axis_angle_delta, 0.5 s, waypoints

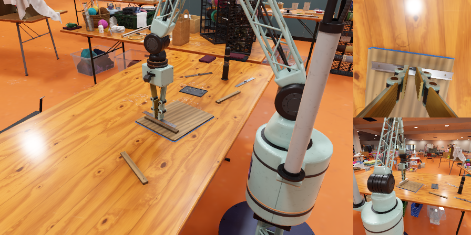R 593 48 78, 0 0 -100, 97 -25 0, 17. Base. Camera -5 1043 728, 39 -77 -50, -89 -46 1

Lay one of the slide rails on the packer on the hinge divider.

position: -0.1 -0.4 -0.5; rotation: -1.00 0.05 -0.02 0.1; gripper: 0.0
base: 0.0 0.0 0.0
